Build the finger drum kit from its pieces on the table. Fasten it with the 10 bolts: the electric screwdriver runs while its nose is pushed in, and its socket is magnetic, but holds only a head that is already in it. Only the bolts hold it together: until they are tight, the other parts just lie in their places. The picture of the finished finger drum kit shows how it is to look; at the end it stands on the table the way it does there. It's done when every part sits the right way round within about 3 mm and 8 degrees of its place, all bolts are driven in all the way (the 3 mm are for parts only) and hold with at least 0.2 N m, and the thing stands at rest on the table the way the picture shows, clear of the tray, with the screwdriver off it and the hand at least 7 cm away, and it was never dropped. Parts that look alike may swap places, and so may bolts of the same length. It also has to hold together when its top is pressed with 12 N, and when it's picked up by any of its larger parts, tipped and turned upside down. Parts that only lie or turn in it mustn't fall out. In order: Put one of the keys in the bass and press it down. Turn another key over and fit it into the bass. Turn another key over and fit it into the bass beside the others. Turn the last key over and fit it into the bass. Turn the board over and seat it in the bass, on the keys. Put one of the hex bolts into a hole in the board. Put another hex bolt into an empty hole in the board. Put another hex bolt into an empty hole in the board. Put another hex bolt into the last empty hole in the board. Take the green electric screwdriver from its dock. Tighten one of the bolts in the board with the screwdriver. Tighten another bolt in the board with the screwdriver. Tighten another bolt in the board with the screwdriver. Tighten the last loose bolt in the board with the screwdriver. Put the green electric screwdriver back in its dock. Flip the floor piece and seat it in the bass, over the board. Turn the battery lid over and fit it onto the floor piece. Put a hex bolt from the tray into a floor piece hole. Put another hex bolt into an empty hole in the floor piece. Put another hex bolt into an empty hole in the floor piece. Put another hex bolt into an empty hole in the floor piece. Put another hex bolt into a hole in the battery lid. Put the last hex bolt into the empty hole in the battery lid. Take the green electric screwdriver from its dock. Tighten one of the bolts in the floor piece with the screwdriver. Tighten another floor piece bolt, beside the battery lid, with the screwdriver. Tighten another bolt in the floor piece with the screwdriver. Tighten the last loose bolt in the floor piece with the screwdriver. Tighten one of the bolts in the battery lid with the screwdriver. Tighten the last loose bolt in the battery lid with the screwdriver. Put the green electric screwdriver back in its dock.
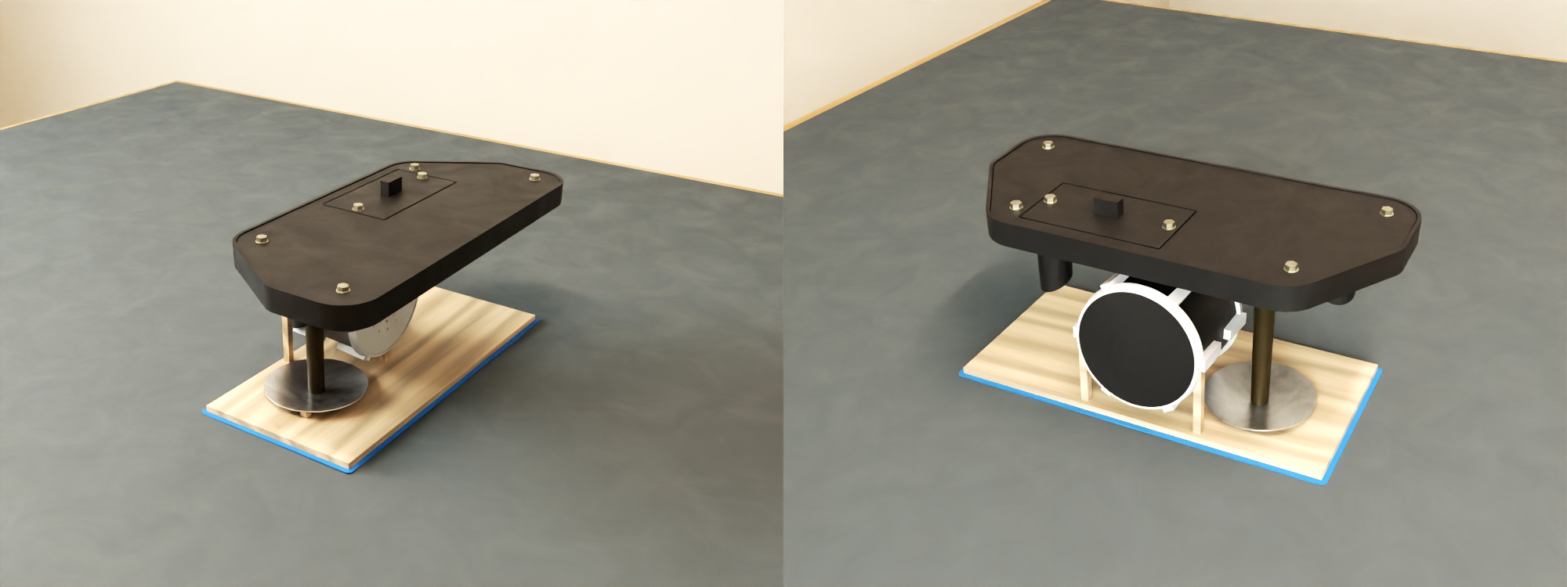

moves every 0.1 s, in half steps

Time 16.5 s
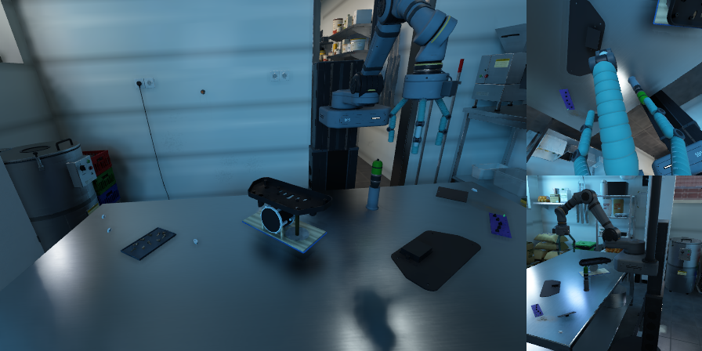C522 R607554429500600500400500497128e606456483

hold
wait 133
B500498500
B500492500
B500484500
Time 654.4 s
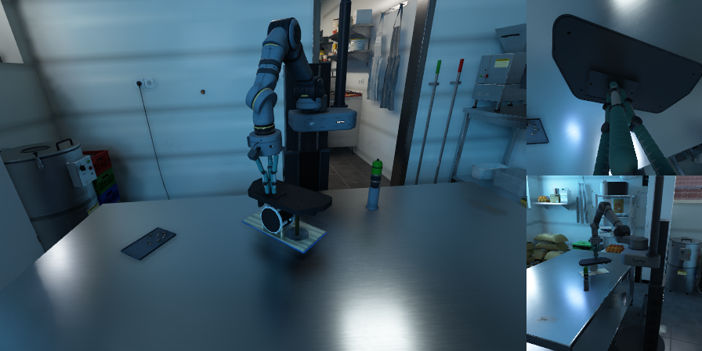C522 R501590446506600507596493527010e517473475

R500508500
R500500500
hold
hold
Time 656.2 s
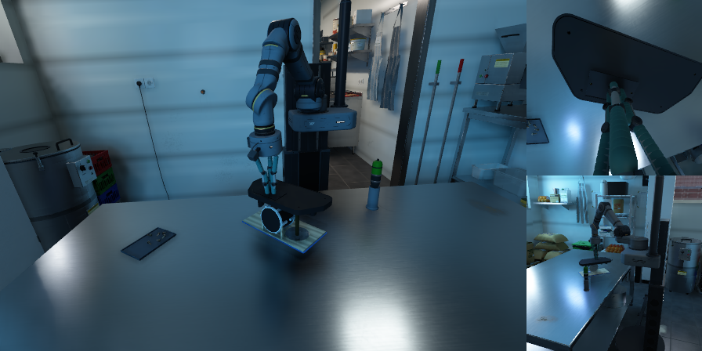C522 R501591446505600507596493527010e517473474

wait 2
R502504498
R500504498
R497502496
R497502494
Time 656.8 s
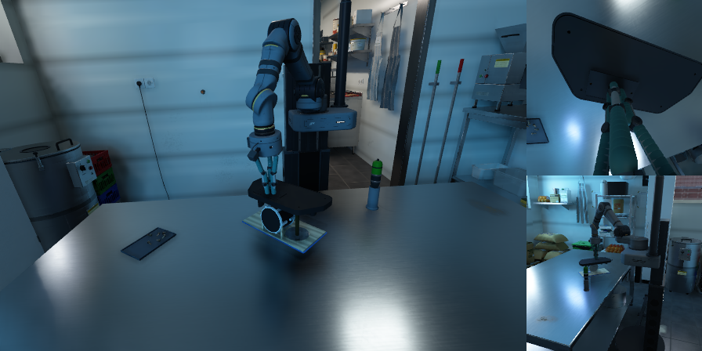C522 R501591445506600507596493527010e517473474

R497504494
hold
R497504494
hold
hold
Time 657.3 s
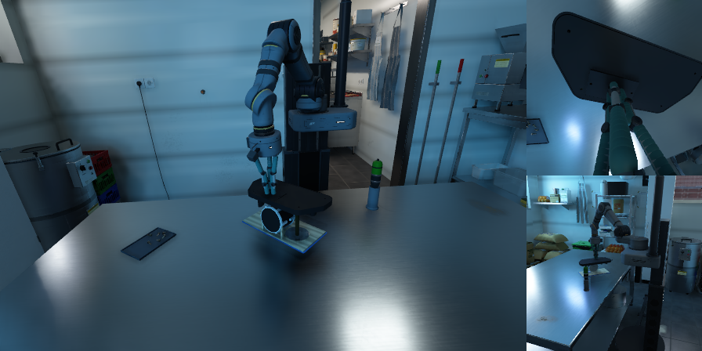C522 R501591445506600507596492527010e517474474

hold
hold
Re510506498
R497502494498500500500
R497502496495500505500
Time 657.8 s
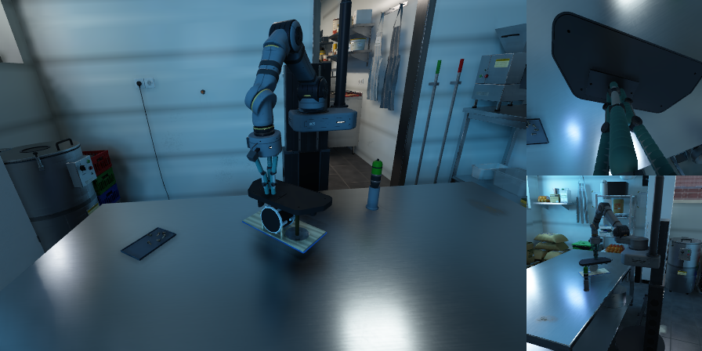C522 R501591445505600507596493527010e518474474

R497504496493500505500
R497502496493500505500
R497502496495500505500
R497502496495500505500
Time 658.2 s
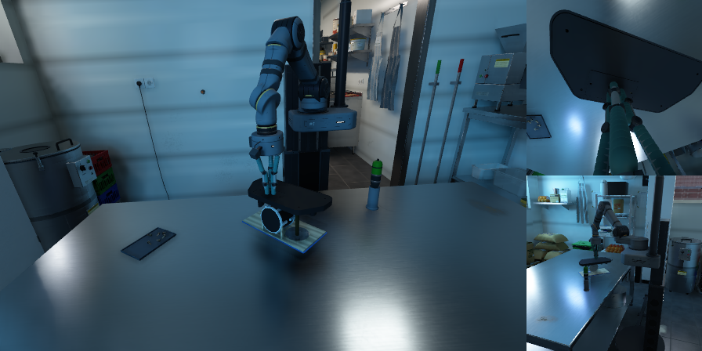C522 R501591446502600502596498527010e520472475

R497502496495500505500
hold
R499502496498500502500
hold
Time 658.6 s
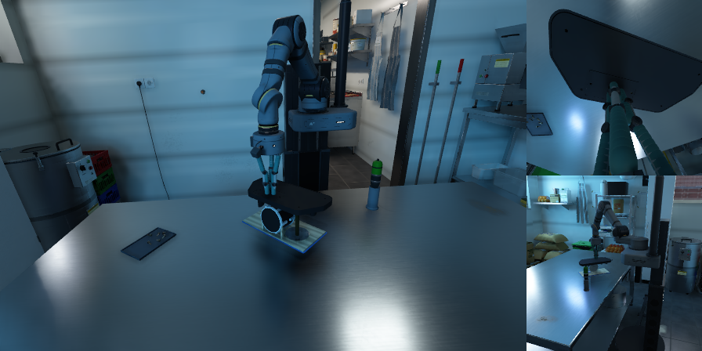C522 R501591446499600500596500527010e521471476

R500502498
R500502498500500500500
hold
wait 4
R500502498500500498514e506506499
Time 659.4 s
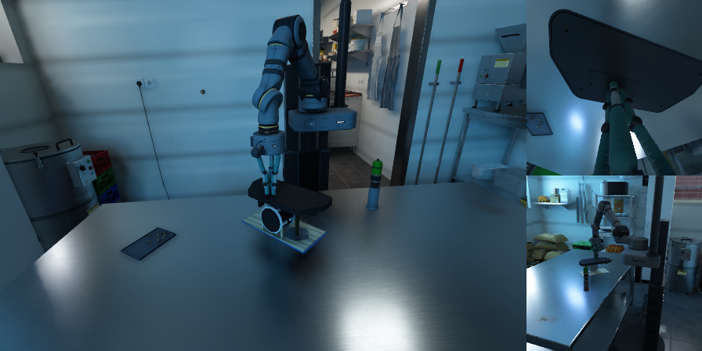C522 R501591446500600500596500527010e521471476

R500502498500500500510
R500500498
R500498500500500500500
R498496500
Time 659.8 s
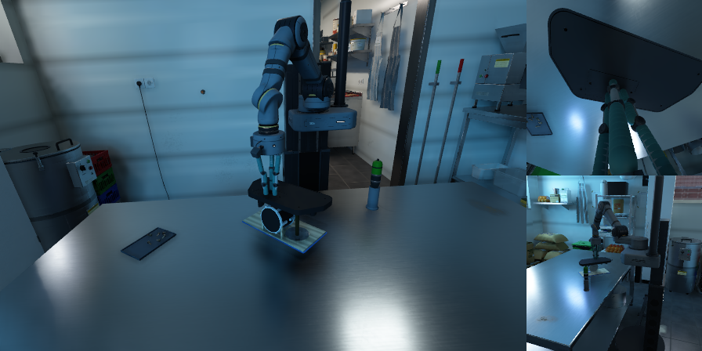C522 R501591445500600500596500527020e523471476

R500486500
R502474500500500500514
R500468502
R500468502
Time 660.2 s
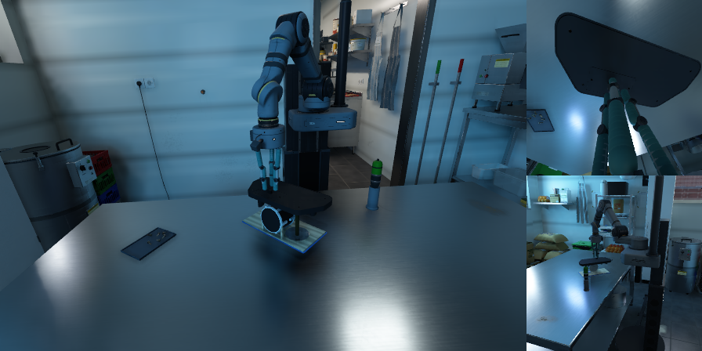C522 R501585446500600500596500527031e524468478

R500478500
R500490500
hold
hold
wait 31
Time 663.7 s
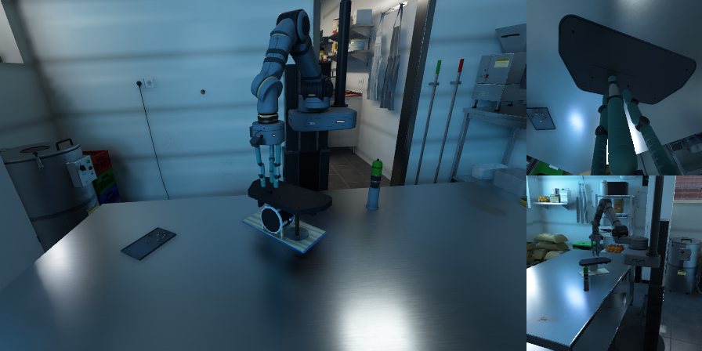C522 R501583446500600500596500527034e525467479

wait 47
R500496500
R500486500
R500484500
hold
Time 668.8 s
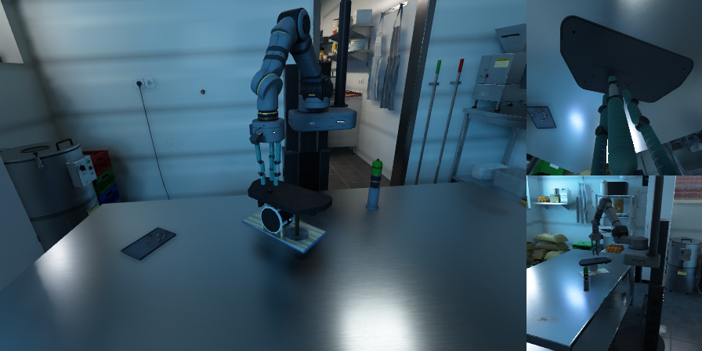C522 R501581446500600500596500527034e525466480

hold
hold
hold
hold
B500497500
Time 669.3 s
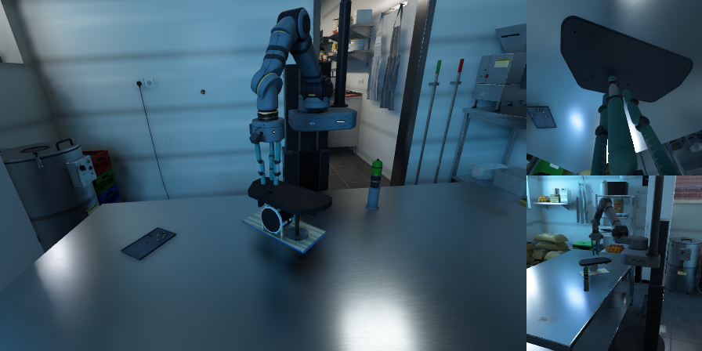C522 R501581446500600500596500527034e525466480

B500489500
B500479500
B499469500
B499460500
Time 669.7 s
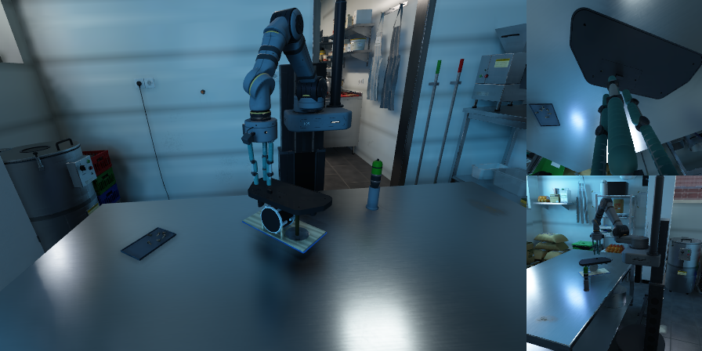C522 R493581445500600500596500527034e517466480

B500453500
B500446500
B500440500
B499437500
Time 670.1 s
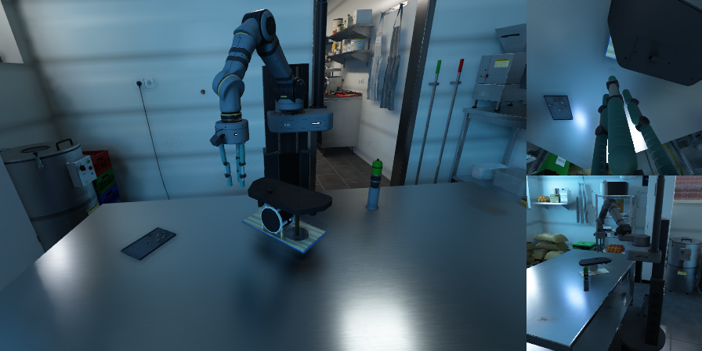C522 R470581445500600500596500527034e494466479

B499435500
B500433500
R500500498 B500433500
B500435499
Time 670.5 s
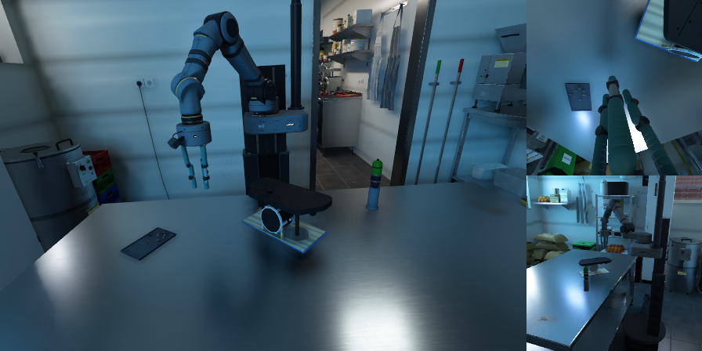C522 R440581444500600500596500527034e464466478

B499438499
B499443500
B500450500
B500457500
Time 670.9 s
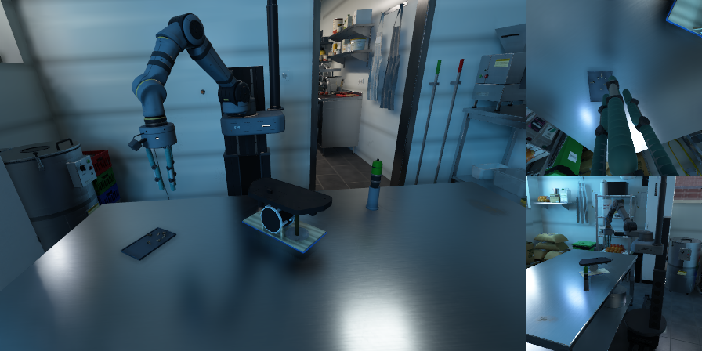C522 R414581444500600500596500526034e439466478

B500464500
B500473500
B500484500
B500494500
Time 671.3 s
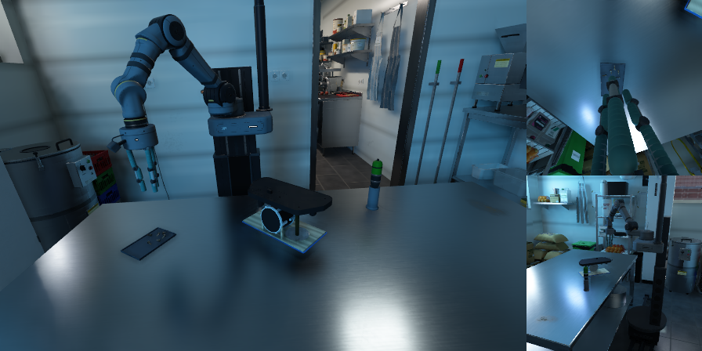C522 R401581443500600500596500526034e426466478

hold
hold
hold
hold
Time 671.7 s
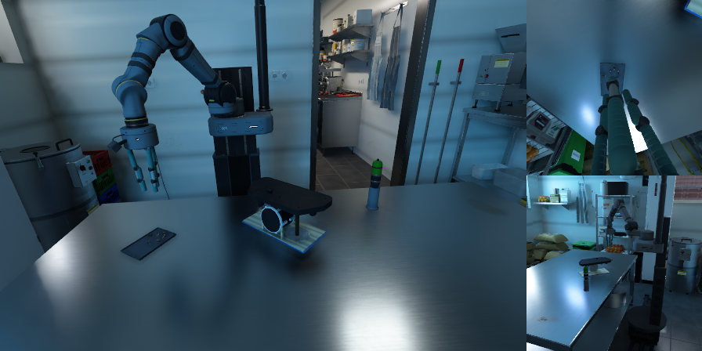C522 R402581443500600500596500527034e426466478

hold
hold
hold
hold
hold
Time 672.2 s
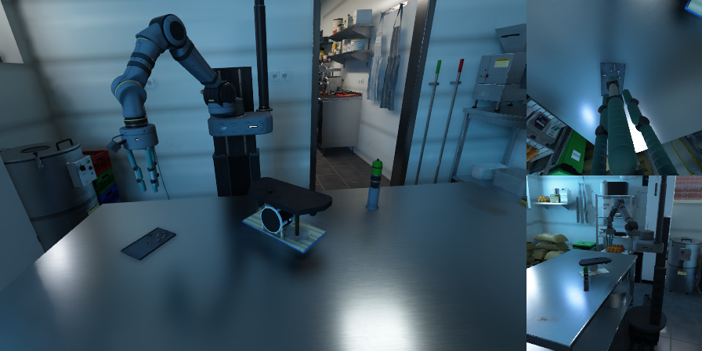C522 R402581443500600500596500526034e426466478

hold
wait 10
R500500498500502500522
R497502493500506500500
R493516485498516500500
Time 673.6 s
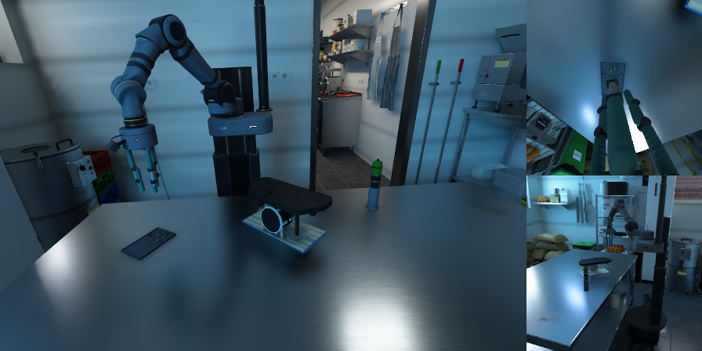C522 R402581442500600500597500525045e426466477

R487540476494532503500
R484560470493548503500
R486572468491562504500
R485578466489570504500
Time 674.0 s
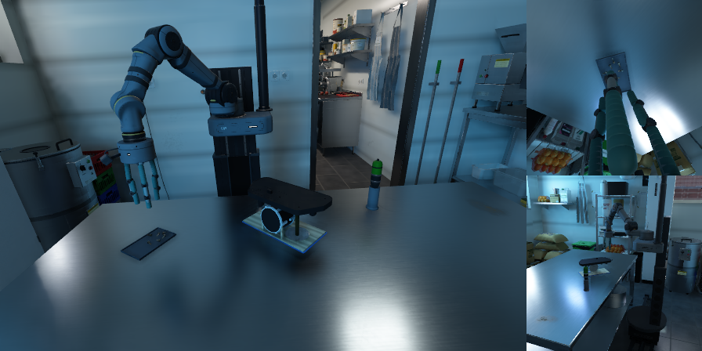C522 R399593436497600496600502491056e423475471

R485576466486568503500
R486570472486560503500
R488562478488548502500
R493552483492532502500
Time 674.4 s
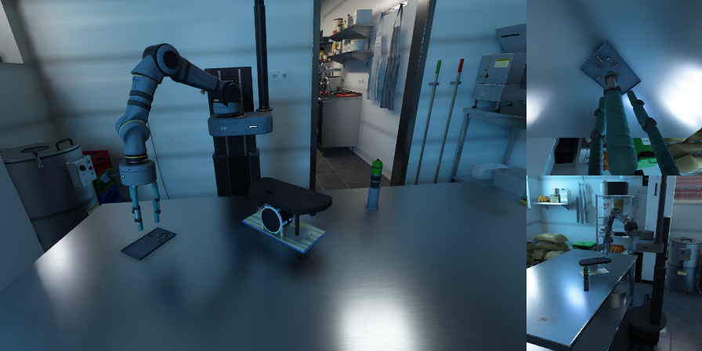C522 R396608430493599490585501448056e422487466

R496540491496518501500e503540493
R499528496
hold
hold
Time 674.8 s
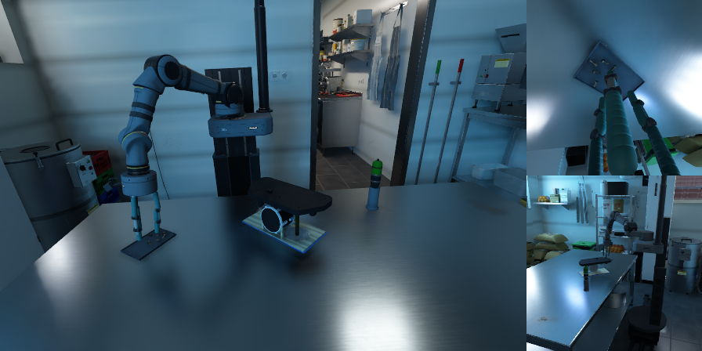C522 R395615429492599489581500441056e422494465

hold
hold
hold
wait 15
R500500500500498500500
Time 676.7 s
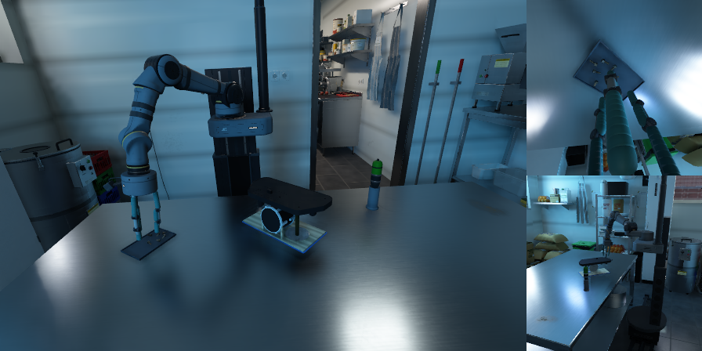C522 R395615429492599489581500442056e422493465

R498490502500482500500
R499480504502462502500
R499482506505438503500
R499492506507418503500
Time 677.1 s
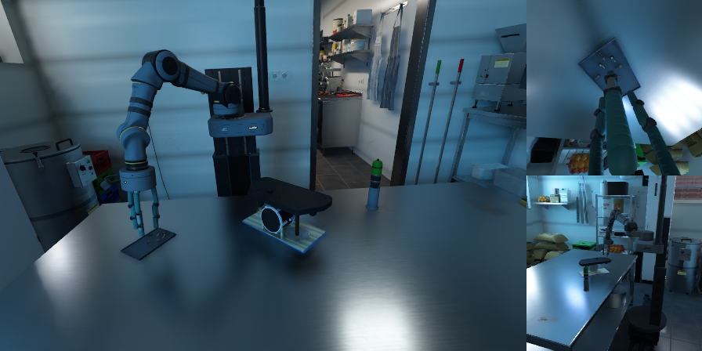C522 R395611430494599489597503474056e420490466

R500496508506408501500
R500498508504406501500
R500498508502406502500
R500498508502406502500
